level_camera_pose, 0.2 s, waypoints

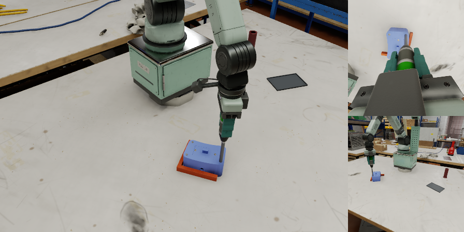R 145 614 670, 0 100 0, 2 0 -100, 34. Camera 816, 0 65 76, 100 0 0
R536653418500600500502500400034

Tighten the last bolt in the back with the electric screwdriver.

R536655418500600500502500400000
